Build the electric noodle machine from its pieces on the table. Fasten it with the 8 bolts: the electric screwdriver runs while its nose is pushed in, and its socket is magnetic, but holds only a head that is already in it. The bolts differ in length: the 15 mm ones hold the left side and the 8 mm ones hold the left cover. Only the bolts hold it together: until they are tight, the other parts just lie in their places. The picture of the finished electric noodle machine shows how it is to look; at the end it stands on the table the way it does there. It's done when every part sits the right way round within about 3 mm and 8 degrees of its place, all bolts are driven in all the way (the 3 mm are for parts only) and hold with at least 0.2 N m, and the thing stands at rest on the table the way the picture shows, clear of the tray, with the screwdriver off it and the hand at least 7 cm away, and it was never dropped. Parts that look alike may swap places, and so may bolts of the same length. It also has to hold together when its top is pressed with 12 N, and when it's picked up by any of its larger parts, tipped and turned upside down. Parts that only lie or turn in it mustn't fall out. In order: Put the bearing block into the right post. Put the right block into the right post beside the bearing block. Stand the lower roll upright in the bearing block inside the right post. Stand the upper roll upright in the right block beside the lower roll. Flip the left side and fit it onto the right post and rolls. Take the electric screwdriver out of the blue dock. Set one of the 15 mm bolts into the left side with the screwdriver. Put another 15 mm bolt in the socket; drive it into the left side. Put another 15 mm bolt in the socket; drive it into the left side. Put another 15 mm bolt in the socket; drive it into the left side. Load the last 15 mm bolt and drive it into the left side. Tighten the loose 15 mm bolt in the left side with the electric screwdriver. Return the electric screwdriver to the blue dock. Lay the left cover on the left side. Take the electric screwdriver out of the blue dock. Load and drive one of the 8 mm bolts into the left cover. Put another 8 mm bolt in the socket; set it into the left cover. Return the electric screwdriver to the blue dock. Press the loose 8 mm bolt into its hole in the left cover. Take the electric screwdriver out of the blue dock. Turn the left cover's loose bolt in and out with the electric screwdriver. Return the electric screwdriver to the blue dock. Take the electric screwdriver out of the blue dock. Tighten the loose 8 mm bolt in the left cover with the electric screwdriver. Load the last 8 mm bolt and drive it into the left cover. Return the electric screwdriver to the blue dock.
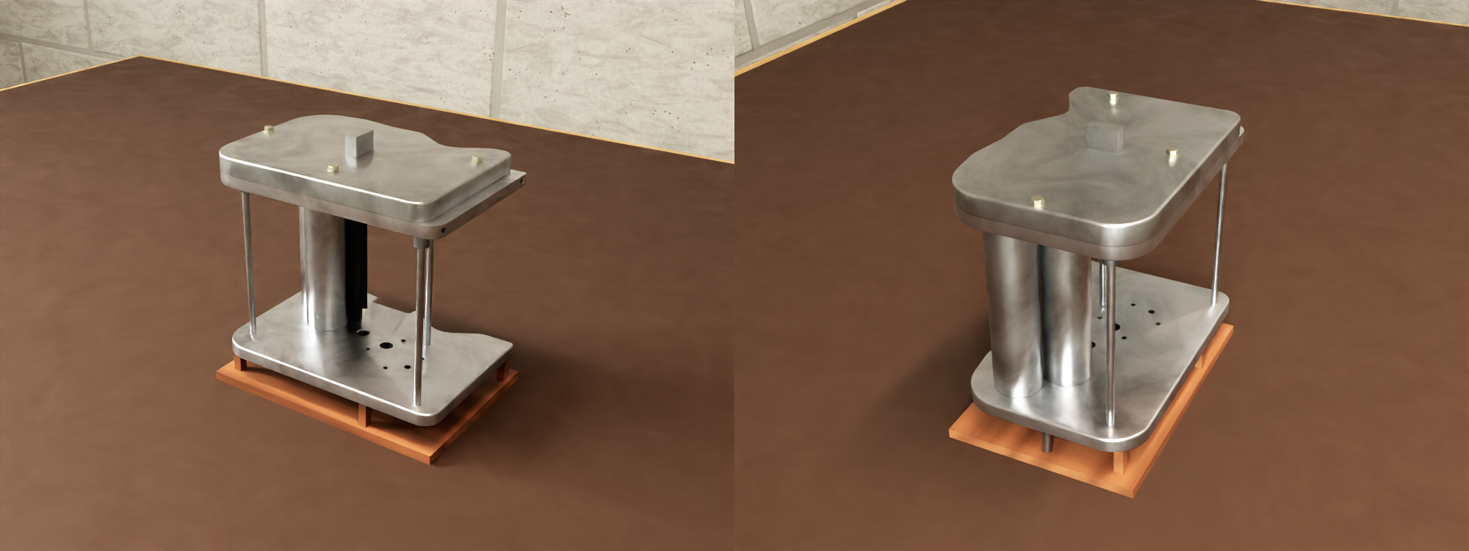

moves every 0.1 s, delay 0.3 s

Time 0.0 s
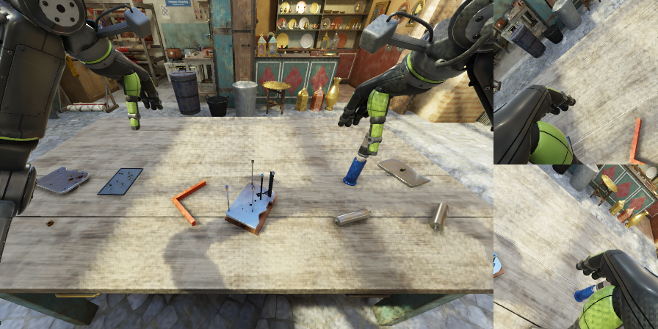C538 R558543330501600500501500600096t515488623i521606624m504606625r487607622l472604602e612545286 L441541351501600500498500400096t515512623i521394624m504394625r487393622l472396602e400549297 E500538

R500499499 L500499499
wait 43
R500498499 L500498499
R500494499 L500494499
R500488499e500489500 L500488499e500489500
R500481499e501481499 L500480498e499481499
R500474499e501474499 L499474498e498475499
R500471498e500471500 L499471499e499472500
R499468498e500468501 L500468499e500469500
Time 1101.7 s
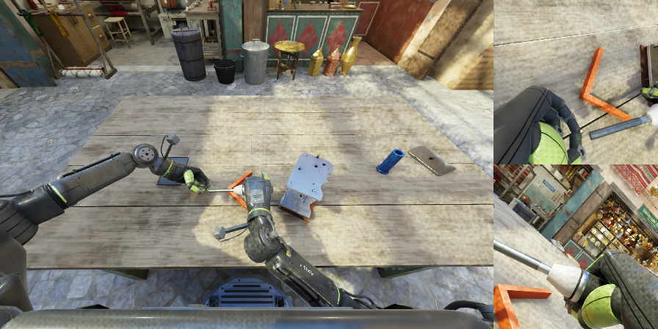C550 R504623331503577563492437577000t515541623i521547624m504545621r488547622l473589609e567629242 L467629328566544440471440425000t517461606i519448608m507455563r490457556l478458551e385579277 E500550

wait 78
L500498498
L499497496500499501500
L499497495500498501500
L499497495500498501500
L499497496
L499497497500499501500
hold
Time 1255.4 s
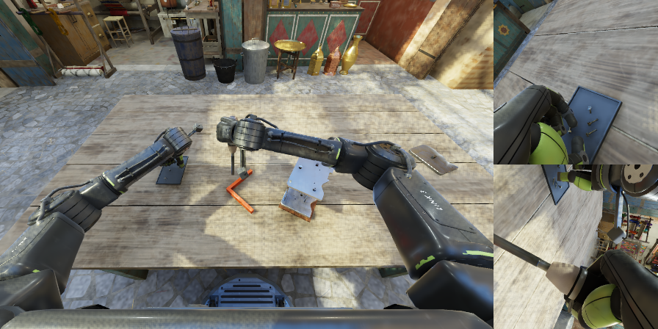C550 R491601369529559575405511529000t515543622i521549625m504545621r488547622l473589609e573573309 L429637365501600501584500445004t517467606i518439608m506457574r490460566l479461560e403590290 E500550

R505489480507498516500 L499505501m500500497r500500497l500500498
R505489481507499516500 L499508500500499501500l500500497
R505490481508499517500 L499508500i500502499m500500497r500500497
R505495480508498517500 L499507500m500500498r500499498l500499498
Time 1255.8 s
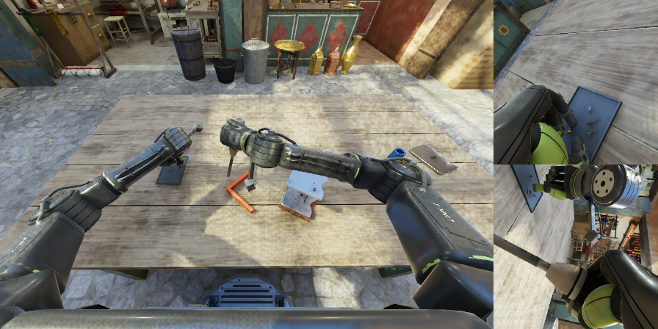C550 R493597362515556582404487526000t515543622i521549625m504545621r488547622l473589609e583580303 L429637365501600501584500445003t518466606i518440608m506457574r490460566l479461559e402591290 E500550

R506499480508498516500 L499506500501500500500t500500501i500499501m500500502r500500502l500500502
R506503481508499516500 L500507500m500499503r500500502
R506508481507499516500e508533463 L500507500m500499503r500501503
R506511481507498516500 L501505499m500500502r500500502l500500502
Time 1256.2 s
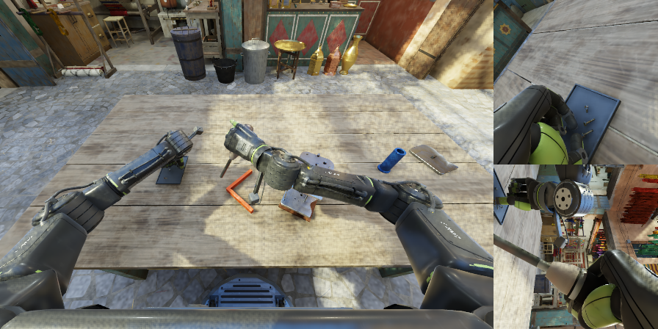C550 R494593354500548588410461521000t515543622i521549625m504545621r488547622l473589609e590591294 L428641366500600500584500446000t517464606i519443607m506457570r490460562l479461556e403592290 E500550

R505510481508498516500 L501503499m500500502
R505511480509499517500 L501502500
R505511481509499516500
R505512483507499514500 L501499501
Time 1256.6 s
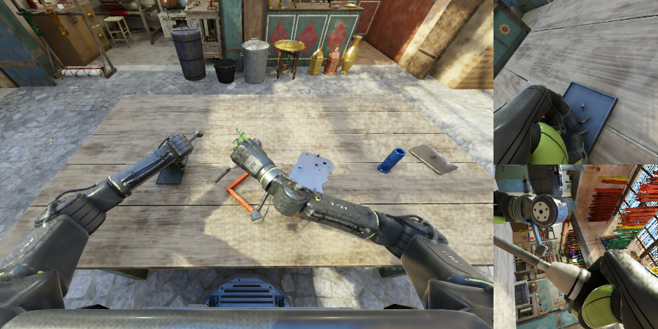C550 R495596347487536592422439513000t515543622i521549625m504545621r488547622l473589609e594605278 L428644366500600501584501446001t517464606i518441608m506456573r490460565l478461559e404593290 E500550

R504511486505499511500e487516462 L501499501
R502508490504499508500 L502499502
R501503493503499506500 L502499503
R501501496 L502500502
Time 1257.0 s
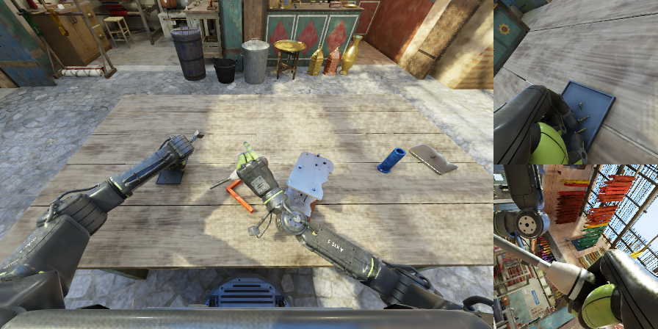C550 R497601339479521595438422504000t515543622i521549625m504545621r488547622l473589609e588621253 L428645367500600501584501446001t517464607i518441608m506456574r490460566l478461560e404593290 E500550

L501501500
Lt500501500
L500502499i499500499
hold
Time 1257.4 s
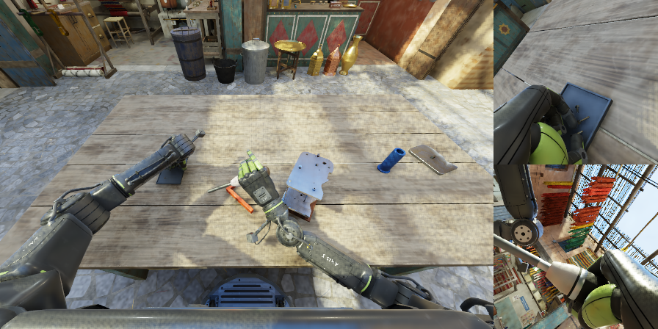C550 R497604336476515596445416499000t515543622i521549625m504545621r488547622l473589609e588621250 L428645368500600501584501446000t517464606i519441608m506456574r490460566l478461560e406593291 E500550

hold
L501501500
Lt501501501i500500501
L501501499
hold
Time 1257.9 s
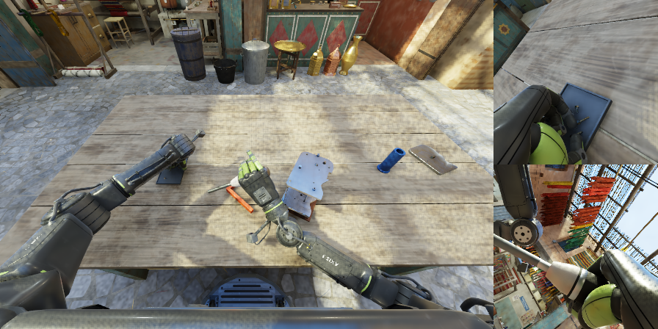C550 R499607336476515596445416499000t515543622i521549625m504545621r488547622l473589609e590625250 L429649368500600501584501446001t517465606i518441607m506456574r490460566l478461560e407597291 E500550

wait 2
Lt502501501
hold
Lt501497501i500505500
Lt500496500
hold
Li501505500
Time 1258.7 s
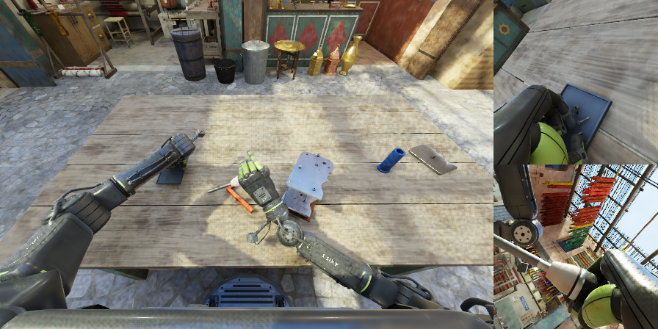C550 R497604337476515596445416499000t515543622i521549625m504545621r488547622l473589609e588621250 L428645369500600502584501446001t518465606i518441608m506456574r490460566l478461560e406593292 E500550

Lt500497500
hold
Lt500500499i500501499l501500499
Lt500499499m500500497r500500498l501500498
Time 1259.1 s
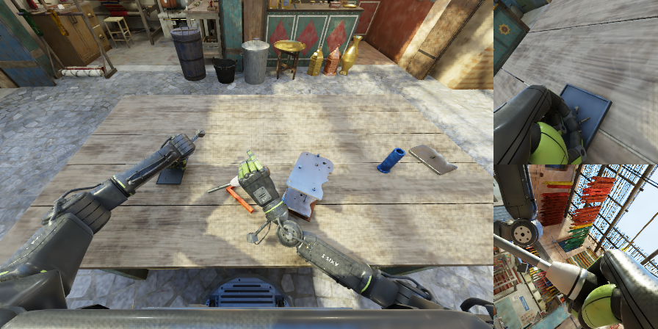C550 R497604336476515596445416499000t515543622i521549625m504545621r488547622l473589609e588621250 L428645369500600502584501446000t518461606i519447607m506456574r490460566l478461560e406593292 E500550

Lr500500497l501500497
Li500502499m500500497
Lm500500497r500500497l500500498
Lm500500497r500499498l500499498
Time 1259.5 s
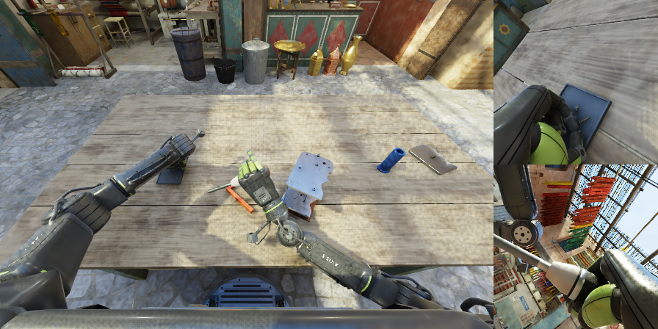C550 R497604336476515596445416499000t515543622i521549625m504545621r488547622l473589609e588621250 L428645369500600502584501446000t517461606i519447607m506456573r490460565l479461559e406593292 E500550

Lr500499498
hold
hold
hold
hold
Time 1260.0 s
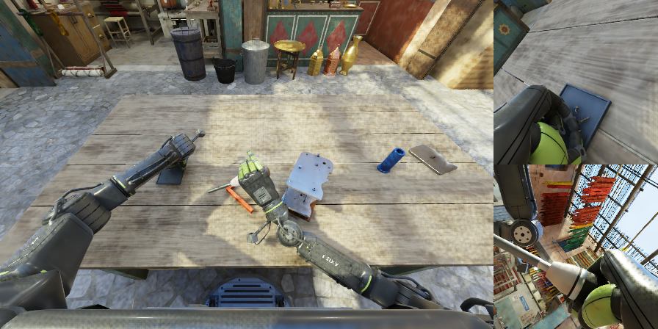C550 R497604336476515596445416499000t515543622i521549625m504545621r488547622l473589609e588621250 L428645368500600502584501446000t517461606i519447607m506456569r490459561l479460555e406593292 E500550

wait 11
Li500502500
hold
hold
hold
Lt501497498i501504498m500500499r500499499l500500499
Lt501496498m500500497r500499497l500500498
hold
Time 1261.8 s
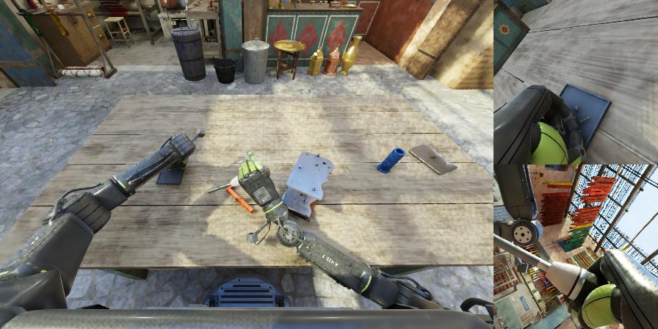C550 R497604336476515596445416499000t515543622i521549625m504545621r488547622l473589609e588621250 L428645369500600502584501446000t517461606i519448608m506456568r490459561l479460555e406593292 E500550

Lm500500497r500499497l500499498
Lm500499497l500499498
L501499498r499499498
L500498498l500499499
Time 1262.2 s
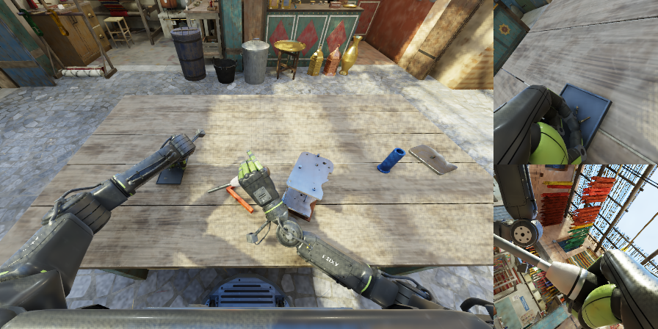C550 R497604336476515596445416499000t515543622i521549625m504545621r488547622l473589609e588621250 L428645368500600502584501446000t518461606i519448607m506456566r490458559l479460554e406593292 E500550

L499496498
L500494498l500500499
L501492499
L501490499
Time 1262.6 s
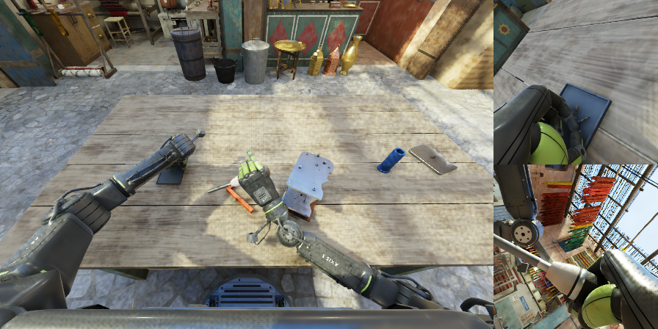C550 R498604336476515596445416499000t515543622i521549625m504545621r488547622l473589609e588621250 L428645368500600501584501446000t518461606i520448608m506455563r490457557l478458552e406593291 E500550

L500488499500501500500
L501487499499502500500
L501486499499503501500
L502488498498505501500
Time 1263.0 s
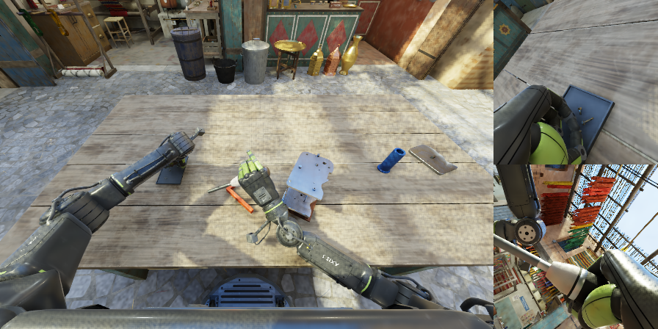C550 R498604336476515596445416499000t515543622i521549625m504545621r488547622l473589609e588621250 L428643368500600501584501446000t518461606i520448608m506455563r489457556l478458551e405593292 E500550

L503491496498506501500
L503494496498507501500
L503496496497509502500e494494500
L503498496497509502500
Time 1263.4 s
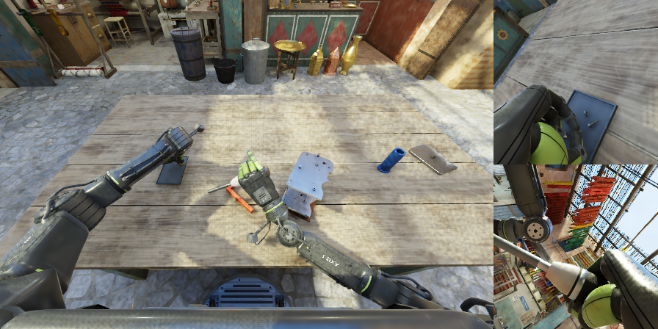C550 R498604336476515596445416499000t515543622i521549625m504545621r488547622l473589609e588621250 L429638368499600500581500442000t518461606i520448608m506455563r489457556l478458551e404591292 E500550

L503498495497509501500
L504498495497509501500
L503498496498508502500
L504498497498508502500
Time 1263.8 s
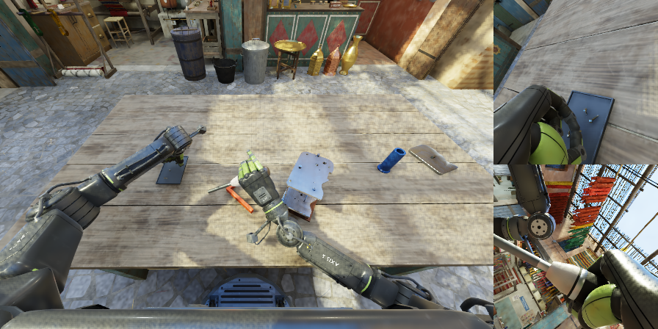C550 R498603336476515596445416499000t515543622i521549625m504545621r488547622l473589609e588622250 L430636366497600496574500433000t518461606i520448608m506455563r489457556l478458551e402589292 E500550

L503498497497509501500
L503498496497509501500
L503498496497509501500
L504497496498509502500
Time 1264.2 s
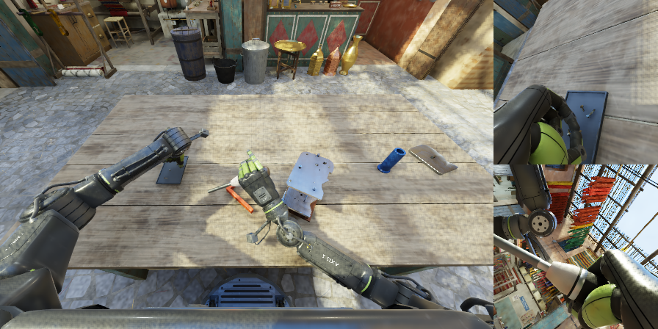C550 R498603336476515596445416499000t515543622i521549625m504545621r488547622l473589609e588621250 L431636364493599492564498423000t518461606i520448608m506455563r489457556l478458551e400588291 E500550

L503497496498509502500
L503498496497508501500
L503498496497508501500
L503498496497509502500
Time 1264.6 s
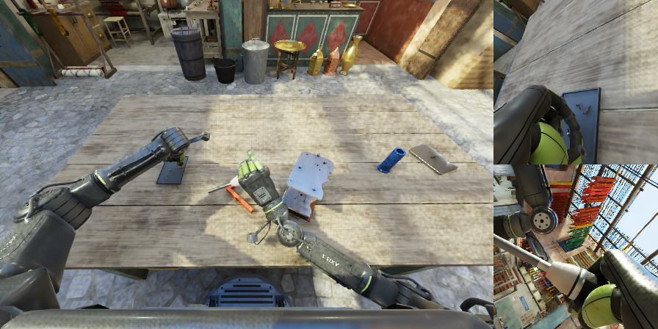C550 R498603336476515596445416499000t515543622i521549625m504545621r488547622l473589609e588621250 L432635363490599490554496416000t518461606i520448608m506455563r489457556l478458551e399587291 E500550

L503498496497509502500
L504497496498508501500
L504497496498508501500
L503497495497509501500
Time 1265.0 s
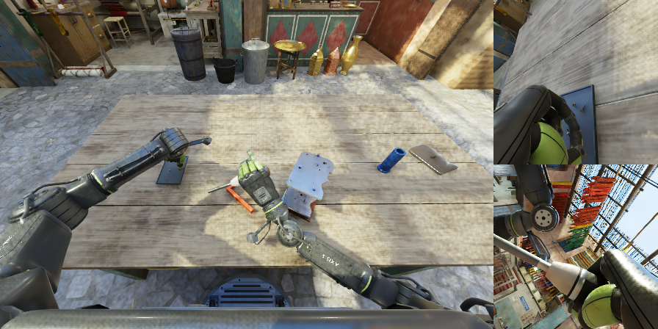C550 R498603336476515596445416499000t515543622i521549625m504545621r488547622l473589609e588621250 L433635362486598487543494410000t518461606i520448608m506455563r489457556l478458551e398586290 E500550

L503497495497509502500
L503497496497509502500
L504497496498509501500
L503498496498509501500
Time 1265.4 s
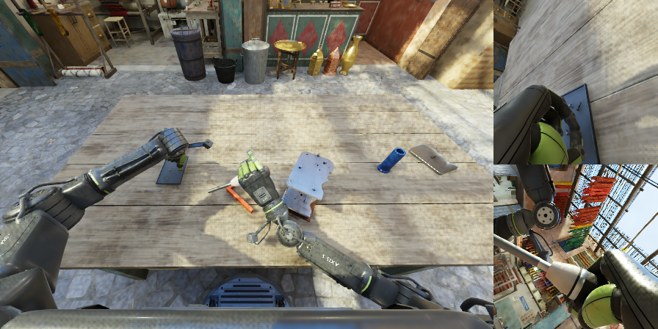C550 R498603336476515596445416499000t515543622i521549625m504545621r488547622l473589609e588621250 L434634360483597485531491405000t518461606i520448608m506455563r489457556l478458551e396585290 E500550

L503498495498509502500e497495500
L503498496498508502500
L503498496499508502500
L503498495499509502500
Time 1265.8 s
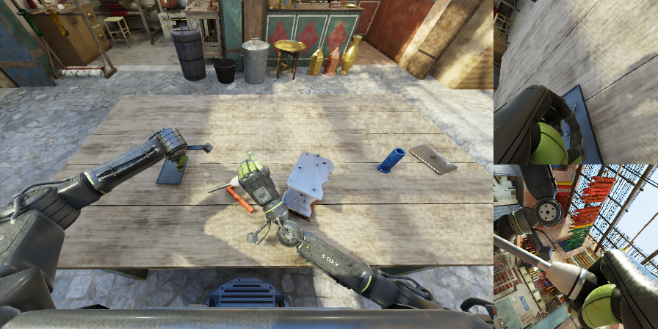C550 R498603336476515596445416499000t515543622i521549625m504545621r488547622l473589609e588621250 L435634359478596484519488402000t518461606i520448608m506455563r489457556l478458551e395584289 E500550

L503497495499509502500
L504497495499509502500
L505498495498509502500
L504498495498509502500
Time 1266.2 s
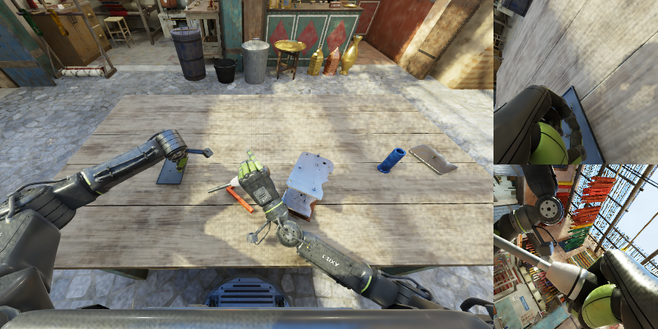C550 R498603336476515596445416499000t515543622i521549625m504545621r488547622l473589609e588621250 L436633357473595485506486401000t518461606i519448608m506455563r489457556l478458551e394583289 E500550

L503498496499509502500
L502498496499509502500
L503498495499509502500
L504497495499509502500i500504497
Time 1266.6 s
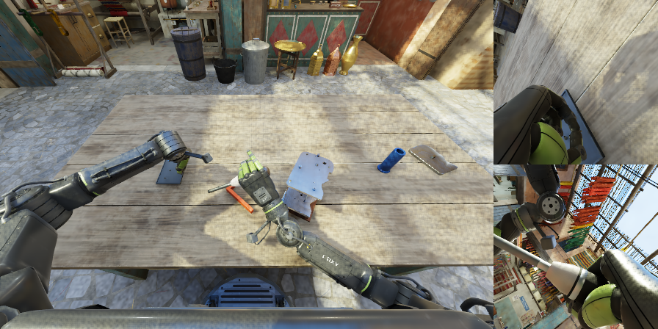C550 R498603336476515596445416499000t515543622i521549625m504545621r488547622l473589609e588621250 L437633356468594487493484402000t518461606i519448608m506455563r489457556l478458551e393582288 E500550

L504497495499509502500
L503497495499509502500
L503497495498508502500
L503498496498508502500
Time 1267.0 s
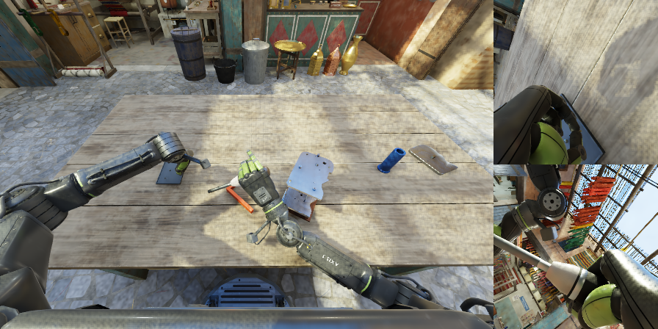C550 R498603336476515596445416499000t515543622i521549625m504545621r488547622l473589609e588621250 L438632354463592490479482404000t518461606i519448608m506455563r489457556l478458551e391581288 E500550

L504498496499509502500
L503498495499509502500
L503498495499509502500
L504498496499509502500t500497499
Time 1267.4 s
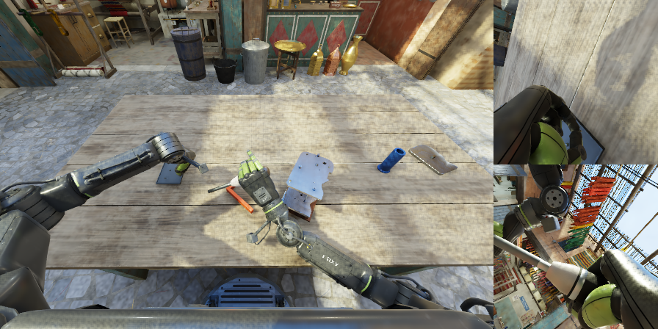C550 R498603336476515596445416499000t515543622i521549625m504545621r488547622l473589609e588621250 L439632353459591493468478408000t518461606i519448607m506455563r489457556l478458551e391580287 E500550

L504498496499509502500
L504498495499509502500e498494500
Re498501498 L504499494499509502500
L503498495499509502500
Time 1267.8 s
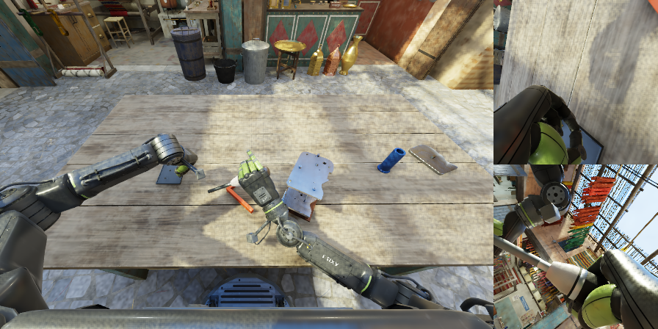C550 R498603336476515596445416499000t515543622i521549625m504545621r488547622l473589609e588621250 L440631351456590497458476413000t518461606i519448607m506455563r489457556l478458551e390579287 E500550

L503498495499509502500
L503497495499509502500
L503498495500509502500
L503498495500509502500i501505497
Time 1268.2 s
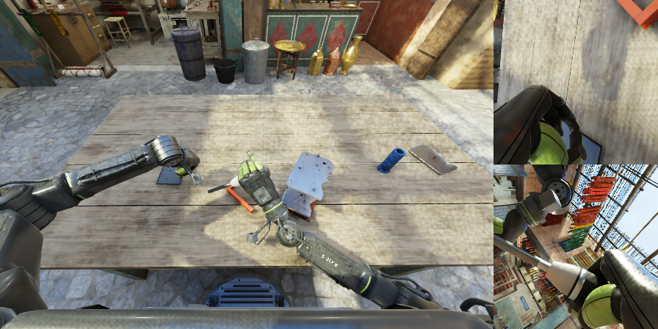C550 R498604336476515596445416499000t515543622i521549625m504545621r488547622l473589609e588622250 L442631350453588502447473420000t518461606i519448608m506455563r489457556l478458551e389578287 E500550

L503498495500509502500
L503498495501509502500
L503497495501508502500
L503497494500509502500
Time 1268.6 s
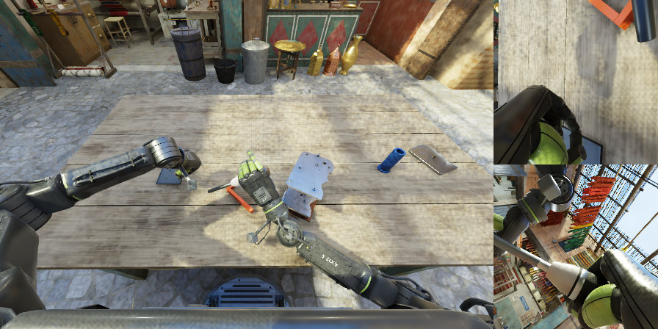C550 R498603336476515596445416499000t515543622i521549625m504545621r488547622l473589609e588622250 L443631348451587508437471428000t518461606i519448608m506455563r489457556l478458551e388577286 E500550

L503497494500509502500
L503498495500509502500
L503497495500509502500
L503497495501509502500
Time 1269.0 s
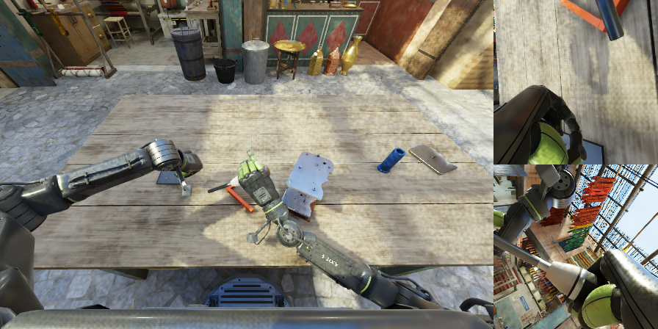C550 R498603336476515596445416499000t515543622i521549625m504545621r488547622l473589609e588622250 L444630347450585515429470436000t518461606i519448608m506455563r489457556l478458551e387576285 E500550

L503498496501509502500
L503498495500509502500
L503497494500509502500
L503497494501509502500
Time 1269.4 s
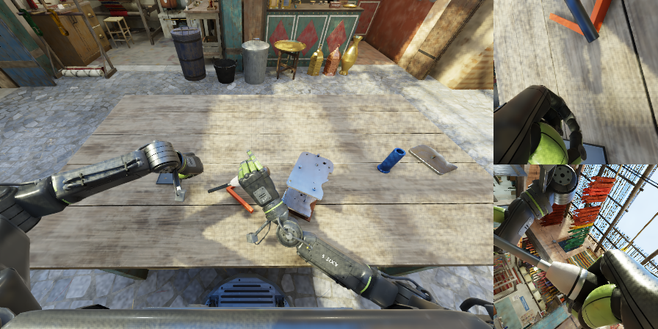C550 R498604336476515596445416499000t515543622i521549625m504545621r488547622l473589609e588622250 L445629345450584522422468446000t518461606i519448608m506455563r489457556l478458551e386575284 E500550

L503498494501509502500
L502498495500507501500
hold
hold
